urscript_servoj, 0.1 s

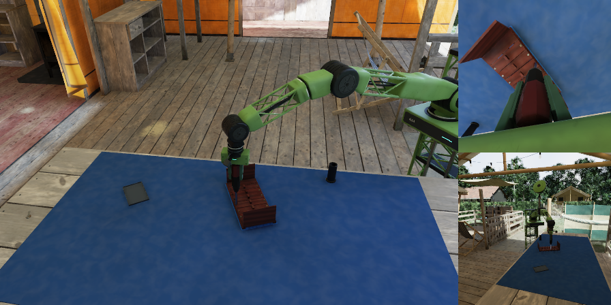R joints 3 70 42 1 67 120, 1171 -58 169, 2 2 -100, 83 -56 0, 34. Torso joints 727. Base. Camera 1643 1026 1097, -32 -77 -56, -92 40 -3
servoj([0.0580, 1.2247, 0.7283, 0.0246, 1.1731, 2.0986])
rq_move(171)
set_torso([0.727])
set_base([0.000, 0.000, 0.0000])

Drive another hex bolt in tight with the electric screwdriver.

servoj([0.0580, 1.2262, 0.7318, 0.0249, 1.1670, 2.0980])
rq_move(252)
set_base([0.000, 0.000, -0.0001])
